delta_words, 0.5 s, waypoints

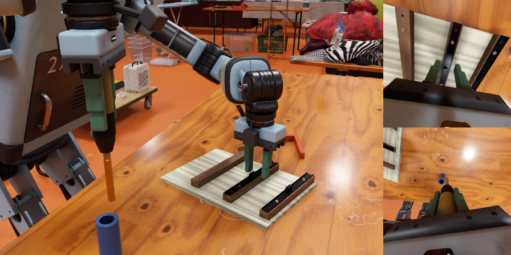R -124 174 484, 0 100 0, -10 0 -100, 32. L 151 427 795, -1 100 0, 74 1 -67, 36. Base. Camera 471, -1 37 93, 100 2 0

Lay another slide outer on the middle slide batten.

R up 1 close 32 L left 1 up 52 away 6 cw 1 B500500500
